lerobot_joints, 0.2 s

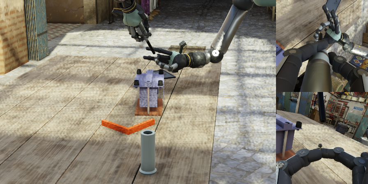R joints 13 53 -77 82 47 36 126, 490 -215 127, 72 69 8, 63 -69 36, 0, tips 0 -8 129, 23 79 144, 0 4 131, -23 79 144. L joints 90 15 -105 80 -43 32 -132, 525 -116 269, -25 -62 -74, -36 -65 67, 24, tips 0 17 144, 23 1 145, 0 -25 147, -23 3 144. Torso joints 835. Camera 193 1647 568, 19 -94 -29, -98 -20 -1
{"right_j1.pos": 13.0, "right_j2.pos": 53.3, "right_j3.pos": -77.1, "right_j4.pos": 82.0, "right_j5.pos": 47.2, "right_j6.pos": 36.1, "right_j7.pos": 126.4, "right_grip.pos": 0, "right_thumb_x.pos": 0.0, "right_thumb_y.pos": -8.0, "right_thumb_z.pos": 129.1, "right_index_x.pos": 23.0, "right_index_y.pos": 79.2, "right_index_z.pos": 144.5, "right_middle_x.pos": 0.0, "right_middle_y.pos": 3.8, "right_middle_z.pos": 131.0, "right_ring_x.pos": -23.0, "right_ring_y.pos": 78.8, "right_ring_z.pos": 144.5, "left_j1.pos": 89.8, "left_j2.pos": 15.3, "left_j3.pos": -105.0, "left_j4.pos": 79.8, "left_j5.pos": -42.8, "left_j6.pos": 31.5, "left_j7.pos": -132.4, "left_grip.pos": 19, "left_thumb_x.pos": 0.0, "left_thumb_y.pos": 16.9, "left_thumb_z.pos": 144.4, "left_index_x.pos": 23.0, "left_index_y.pos": 0.6, "left_index_z.pos": 145.5, "left_middle_x.pos": 0.0, "left_middle_y.pos": -25.0, "left_middle_z.pos": 146.6, "left_ring_x.pos": -23.0, "left_ring_y.pos": 3.1, "left_ring_z.pos": 143.7, "t1.pos": 835.3}

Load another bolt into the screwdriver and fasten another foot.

{"right_j1.pos": 16.4, "right_j2.pos": 58.9, "right_j3.pos": -81.9, "right_j4.pos": 91.3, "right_j5.pos": 43.4, "right_j6.pos": 24.6, "right_j7.pos": 122.7, "right_grip.pos": 0, "right_thumb_x.pos": 0.0, "right_thumb_y.pos": -3.1, "right_thumb_z.pos": 126.1, "right_index_x.pos": 23.0, "right_index_y.pos": 78.9, "right_index_z.pos": 144.6, "right_middle_x.pos": 0.0, "right_middle_y.pos": -3.7, "right_middle_z.pos": 126.0, "right_ring_x.pos": -23.0, "right_ring_y.pos": 79.7, "right_ring_z.pos": 144.3, "left_j1.pos": 91.0, "left_j2.pos": 15.4, "left_j3.pos": -102.2, "left_j4.pos": 90.0, "left_j5.pos": -46.1, "left_j6.pos": 16.7, "left_j7.pos": -118.1, "left_grip.pos": 7, "left_thumb_x.pos": 0.0, "left_thumb_y.pos": -0.9, "left_thumb_z.pos": 136.5, "left_index_x.pos": 23.0, "left_index_y.pos": 1.0, "left_index_z.pos": 145.8, "left_middle_x.pos": 0.0, "left_middle_y.pos": 0.1, "left_middle_z.pos": 137.6, "left_ring_x.pos": -23.0, "left_ring_y.pos": 3.6, "left_ring_z.pos": 143.8, "t1.pos": 835.0}
